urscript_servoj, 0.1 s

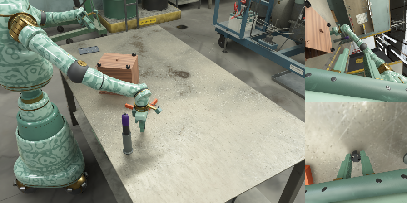R joints 54 59 -72 48 107 -74 44, 442 -580 784, 0 0 -100, -59 -81 0, 21. L joints 39 44 -42 109 147 -54 2, 425 54 1103, 0 -100 1, -49 0 87, 36. Torso joints 365. Base. Camera 7 -1523 1711, 37 71 -59, 88 -47 -1
servoj([0.9396, 1.0222, -1.2521, 0.8423, 1.8662, -1.2849, 0.7644]) # right
rq_move(205) # right
servoj([0.6742, 0.7676, -0.7292, 1.9102, 2.5727, -0.9488, 0.0300]) # left
rq_move(171) # left
set_torso([0.365])
set_base([0.000, 0.000, 0.0000])

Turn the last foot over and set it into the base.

servoj([0.9954, 1.0992, -1.2927, 0.9743, 1.9770, -1.3562, 0.8473]) # right
rq_move(254) # right
set_base([0.000, 0.000, 0.0002])
